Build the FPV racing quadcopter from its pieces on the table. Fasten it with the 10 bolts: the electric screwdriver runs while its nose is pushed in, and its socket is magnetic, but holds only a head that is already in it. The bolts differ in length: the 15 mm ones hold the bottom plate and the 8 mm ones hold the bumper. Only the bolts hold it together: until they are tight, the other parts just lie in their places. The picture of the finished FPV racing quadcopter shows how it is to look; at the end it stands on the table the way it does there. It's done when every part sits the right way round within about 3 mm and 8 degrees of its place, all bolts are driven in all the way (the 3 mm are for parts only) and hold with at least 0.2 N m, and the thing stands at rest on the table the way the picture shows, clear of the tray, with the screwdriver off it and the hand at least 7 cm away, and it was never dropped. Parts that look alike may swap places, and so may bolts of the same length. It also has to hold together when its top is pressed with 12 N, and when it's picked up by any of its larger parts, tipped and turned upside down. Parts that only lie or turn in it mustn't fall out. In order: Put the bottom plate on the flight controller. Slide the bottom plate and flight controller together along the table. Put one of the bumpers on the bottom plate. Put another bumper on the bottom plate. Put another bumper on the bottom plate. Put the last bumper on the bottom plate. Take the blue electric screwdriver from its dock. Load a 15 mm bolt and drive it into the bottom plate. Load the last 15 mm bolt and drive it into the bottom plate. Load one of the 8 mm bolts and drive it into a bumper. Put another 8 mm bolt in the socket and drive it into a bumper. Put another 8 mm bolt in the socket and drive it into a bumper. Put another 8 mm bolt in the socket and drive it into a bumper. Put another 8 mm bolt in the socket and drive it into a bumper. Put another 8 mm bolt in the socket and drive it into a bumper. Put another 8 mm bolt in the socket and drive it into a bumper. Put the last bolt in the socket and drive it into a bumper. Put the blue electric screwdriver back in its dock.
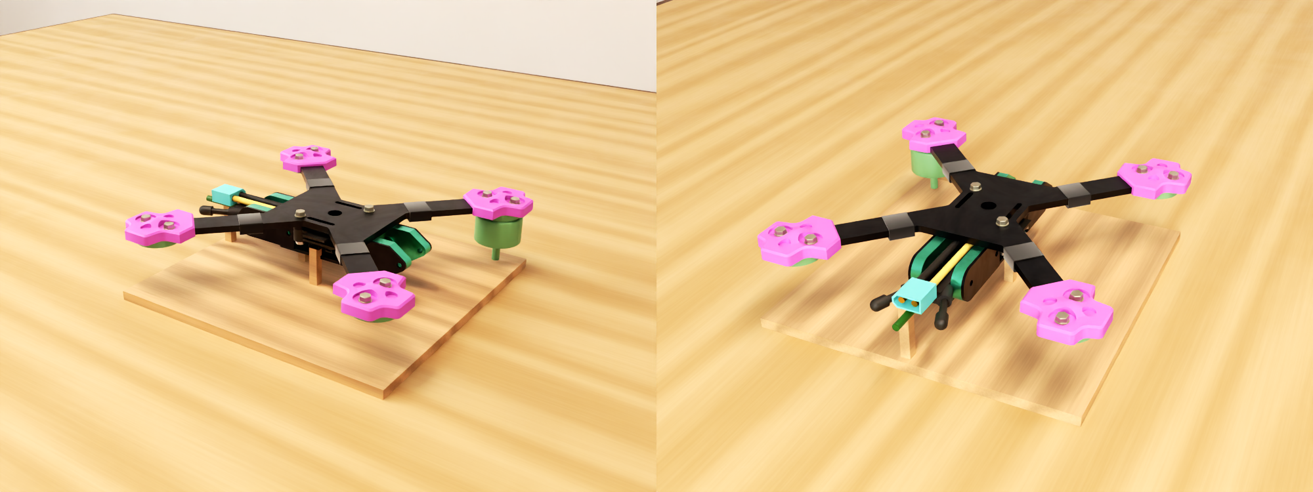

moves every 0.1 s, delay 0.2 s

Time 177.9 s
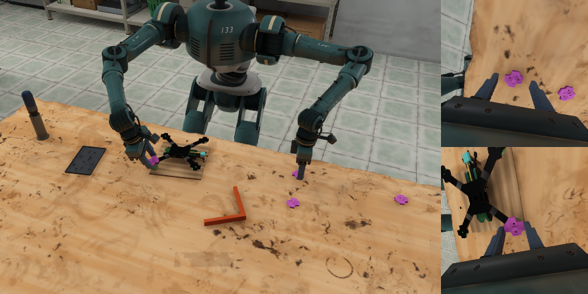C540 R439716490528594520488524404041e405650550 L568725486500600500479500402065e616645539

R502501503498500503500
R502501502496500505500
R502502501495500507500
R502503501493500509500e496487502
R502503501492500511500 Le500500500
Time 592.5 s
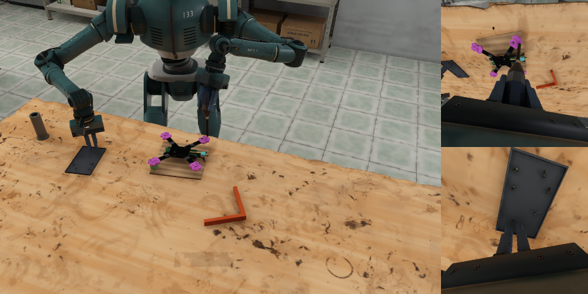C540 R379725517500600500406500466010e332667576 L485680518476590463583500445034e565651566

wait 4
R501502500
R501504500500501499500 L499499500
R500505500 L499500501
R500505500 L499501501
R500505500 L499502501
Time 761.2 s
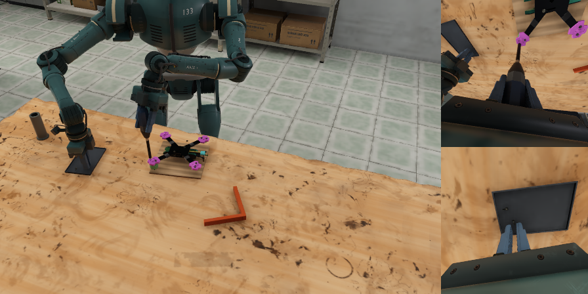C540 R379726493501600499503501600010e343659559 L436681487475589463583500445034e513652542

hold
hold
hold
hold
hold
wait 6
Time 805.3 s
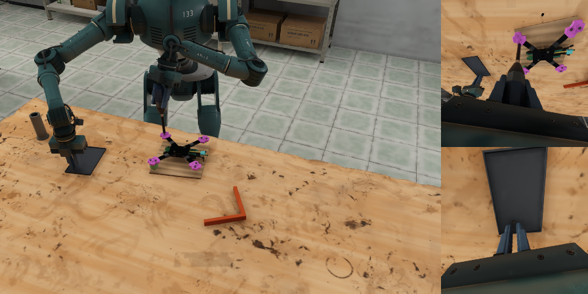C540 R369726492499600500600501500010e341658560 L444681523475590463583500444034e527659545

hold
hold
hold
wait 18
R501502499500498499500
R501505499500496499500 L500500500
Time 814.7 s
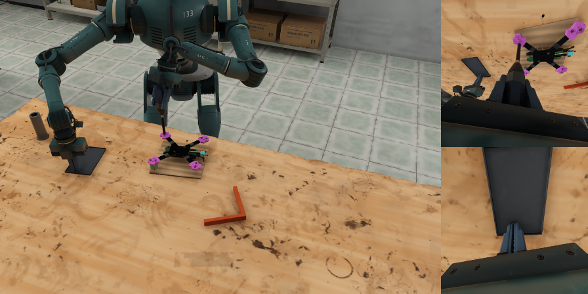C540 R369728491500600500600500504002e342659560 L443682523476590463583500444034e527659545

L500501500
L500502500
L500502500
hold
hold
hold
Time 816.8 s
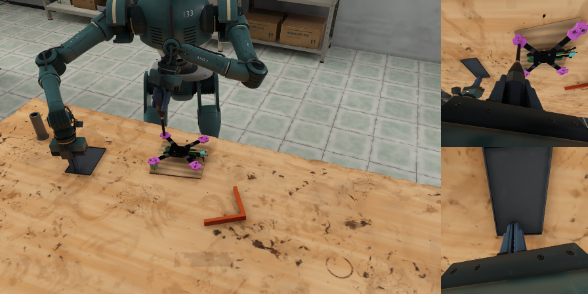C540 R369728491500600500600500504002e342659560 L443685523475589463583500444034e527661546

L501504500
L501504501
hold
hold
L500505501
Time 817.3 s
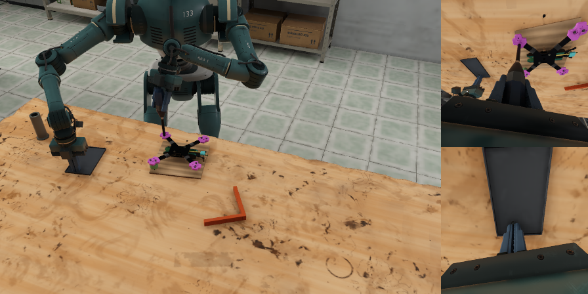C540 R369728491500600500600500504002e342659560 L443685523475589462583500444034e528661546

hold
hold
L501504501
hold
hold
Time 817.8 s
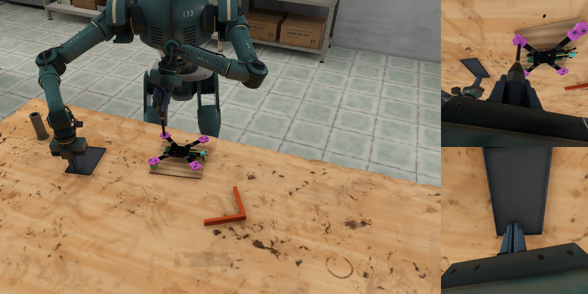C540 R369728491500600500600500504002e342659560 L443685523475589462583500445034e528661546

L500505501
hold
hold
hold
hold
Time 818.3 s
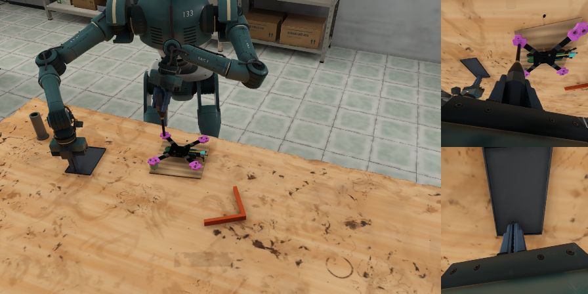C540 R369728491500600500600500504002e342659560 L443685523475589462583500445034e528661546

L501505501
hold
hold
hold
hold
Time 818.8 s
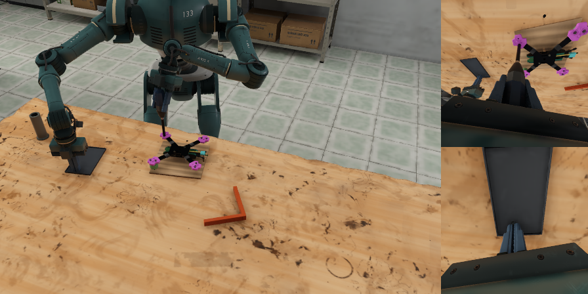C540 R369728491500600500600500504002e342659560 L444685523475589462583500445034e528662546

L500505501
hold
hold
hold
hold
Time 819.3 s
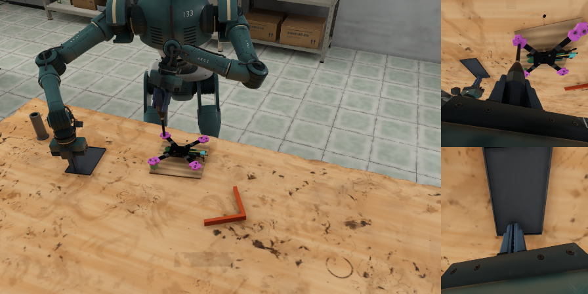C540 R369728491500600500600500504002e342659560 L443686523475589462583500445034e528662546

L500505501
hold
hold
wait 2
Le485538512
hold
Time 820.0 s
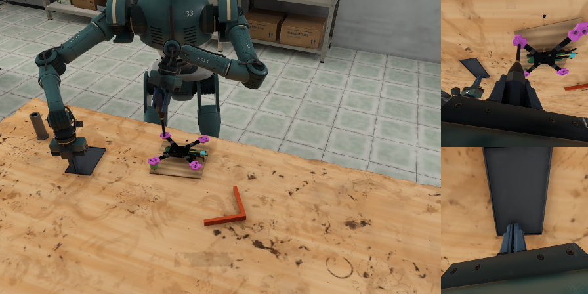C540 R369728491500600500600500504002e342659560 L443686523475589462583500445034e528662546

hold
hold
hold
hold
hold
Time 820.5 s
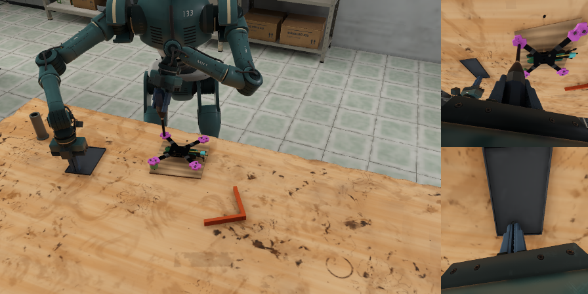C540 R369728491500600500600500504002e342659560 L444686523475589462583500445034e524671549

hold
hold
hold
hold
hold
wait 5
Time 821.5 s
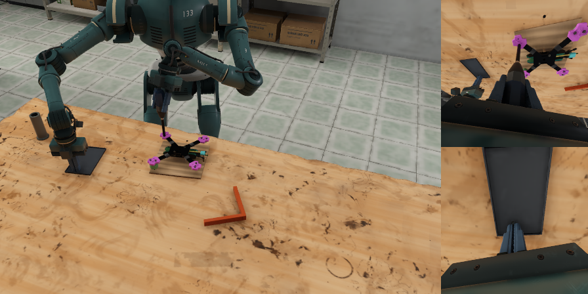C540 R369728491500600500600500504002e342659560 L444686523475589462583500445034e524671549

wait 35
R500495500 L500504500
R501489500501501499500 L500502500
R509483499503506495500 L497501502499500497500e496495496
R519480497506513489500 L493501505497500494500e490487492
R528479495509519484500 L486502509493501487500e477475486
R534479494510522482500 L480504514489501482500e463464483
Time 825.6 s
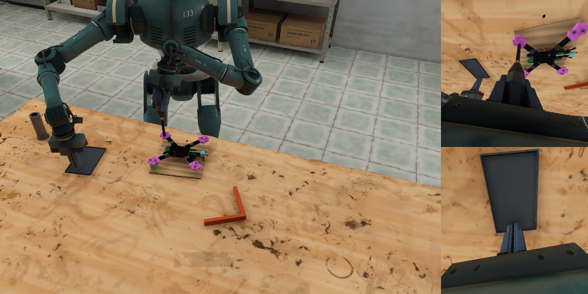C540 R373721491509600504599491493002e343657558 L442685524479589460583495445034e522667547

R537479494511523480500 L478506515488500481500e456460486
R536479494511523480500 L481505513490500483500e456463493
R537479493511524480500 L488500508494500490500e472472497
R537478492511524479500 L495492502e491480498
R535478493511524479500 L498476494504500505500e509472497
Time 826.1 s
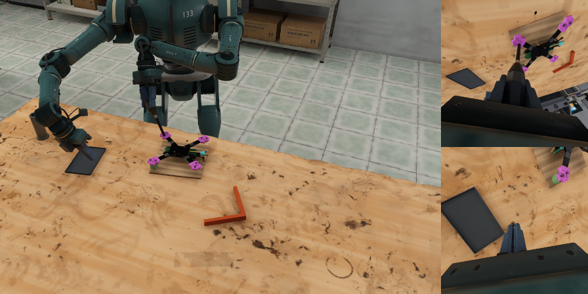C540 R393709488548587511577464448002e349659554 L432687530506582443576459449034e501648541

R530479496511524480500 L500462487508500511500e522461497
R522482502511524480500e484513518 L502456484509500513500e528467498
R512487509511524479500 L504457484509500514500
R502490518511524479500 L502457484509500513500
R495490524511524479500 L499457483508500512500
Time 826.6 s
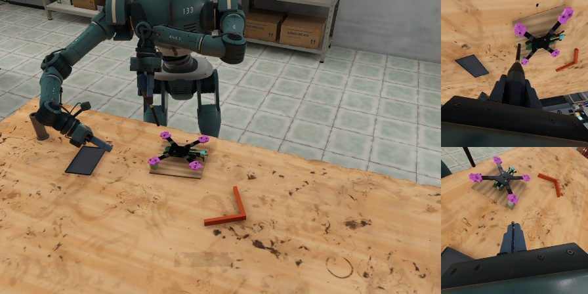C540 R408699488580560497528459413002e344665561 L433669524490589454582481445034e511634540

R490494529511524479500 L490467483506500510500
R486496531511524479500 L480478481504500507500
R485497530511523480500e470492553 L469489481
R487498527510522481500 L462496480500500501500e464491502
R491498523509520483500 L458499478
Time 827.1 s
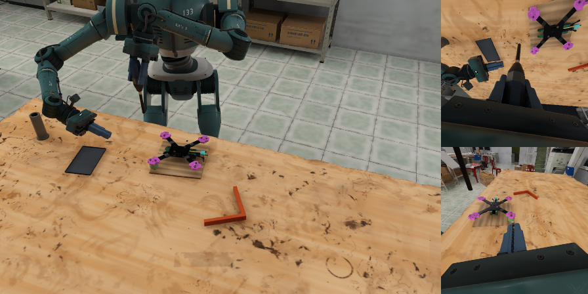C540 R402695503589530466471479406002e326666590 L425653514476590464583500444034e507631540

R496498516507516486500 L457499478
R506499505505511490500 L464504482
R514499495503506495500 L475507487
R516499492501502498500 L487506493
R513500493 L495504498
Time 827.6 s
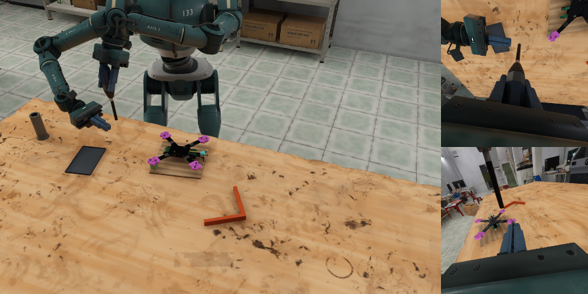C540 R403694508582516446445500417002e323665601 L405655503476590465583500444034e487628544

R506501496 L499502500499500500500
R502500499
hold
hold
R500500500
hold
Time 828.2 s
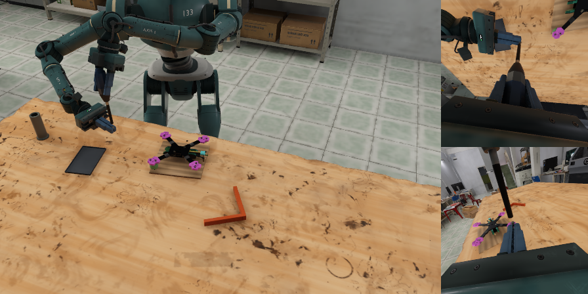C540 R406694506582515445445500417002e324667599 L404656503476590464583500444034e485628544

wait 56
L500502499
L500505499
L500506499
L500504500
L500503500
L501502501
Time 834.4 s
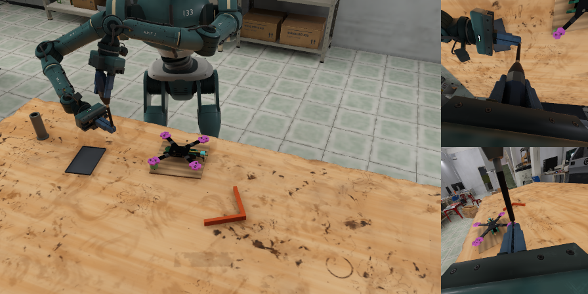C540 R406694506582515445445500417002e324667599 L404658502476590464583500444034e485629544

L501502501
L500503501
L500505500
L500506500
L501508500
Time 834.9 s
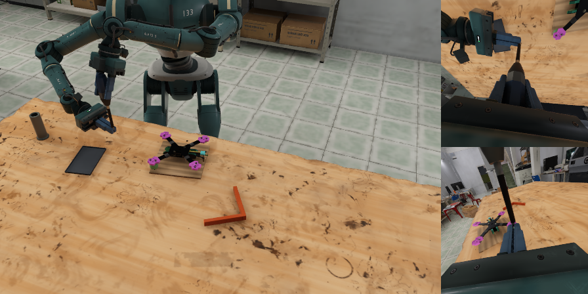C540 R406695506582516446445500417002e324667599 L404660502476590464583500444034e486630544

L501509501
L501503500
L500497500
L499496500
L499498500
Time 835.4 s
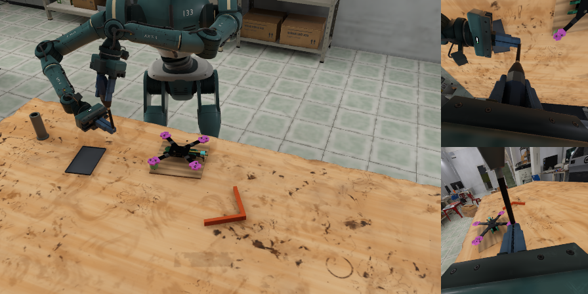C540 R406695506582516446445500417002e324667598 L404660502476590463583499444034e486631544

R500499500
hold
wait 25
L500501500
L500503500
L500506501
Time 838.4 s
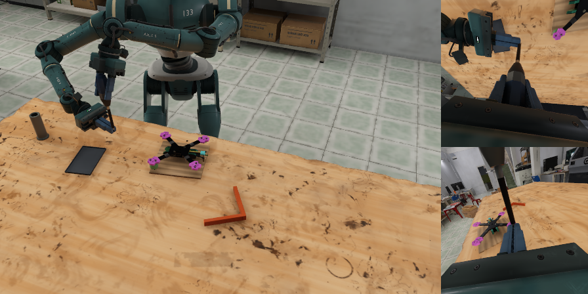C540 R406694506582516446445500417002e324667599 L404660502476590464583499444034e486631544

L500508500
hold
L501499500
L501495500
L501496500
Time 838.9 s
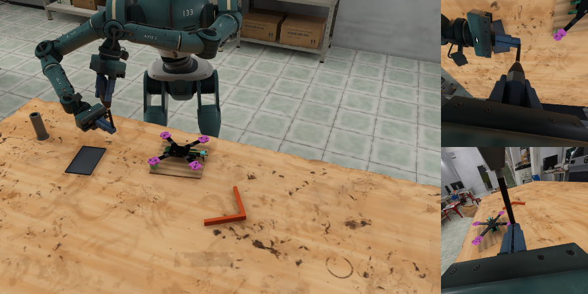C540 R406695506582516446445500417002e324667598 L404661502476590463583499444034e486631544

L500498500
hold
hold
hold
hold
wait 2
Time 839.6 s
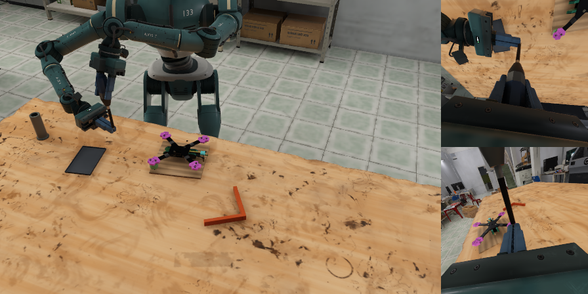C540 R406694506582515446445500417002e324667599 L404660502476590463583499444034e486631544

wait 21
L500497501
L500493501
L500487501
L501482500
L511483500e511490499
L526489500
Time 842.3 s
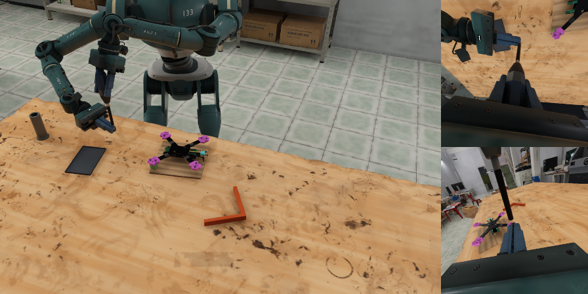C540 R406694506582515445445500417002e324667599 L404656502476590464583500444034e485629544

L539494500
L546496501
L548498501
L549499501e547505498
L550499501
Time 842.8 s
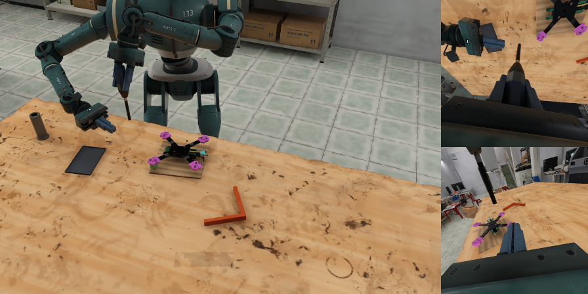C540 R406694506582515446445500417002e324667599 L425652503476590463583500444034e505630541

L551499501
L550500501
L548500501
L540500501
L528499501
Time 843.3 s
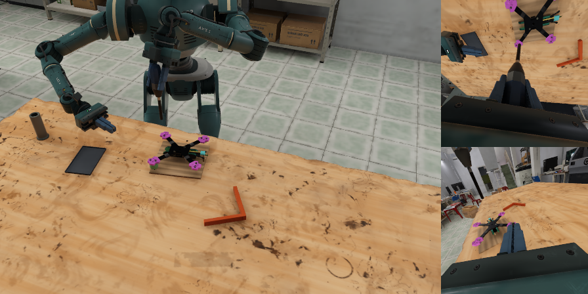C540 R406694506582515446445500417002e324667599 L452652503476590463583500444034e530634543

L515500500
hold
L500499500
hold
hold
hold
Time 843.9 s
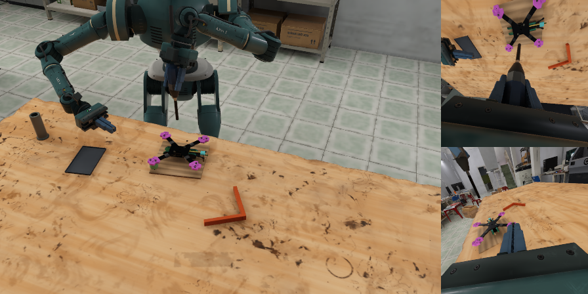C540 R406694506582515445445500417002e324667599 L460652503476590464583500444034e537635546

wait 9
R499500501
R496501503
R491501506
R486501507499499503500
R485503505497498507500
R492506495494495514500
R500509484491493521500
